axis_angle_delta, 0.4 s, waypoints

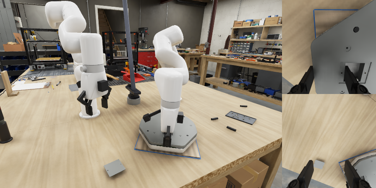R 391 -330 191, 0 0 -100, -50 87 0, 72. L 533 -71 61, 0 -1 -100, -81 59 -1, 68. Camera 978 -419 456, -84 41 -34, 43 90 2

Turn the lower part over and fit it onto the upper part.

right position: 0.1 0.0 0.0; rotation: 0.99 -0.07 0.13 1.0; gripper: 7.1
left position: 0.0 -0.4 -0.2; rotation: 0.86 0.13 -0.50 0.7; gripper: 5.8
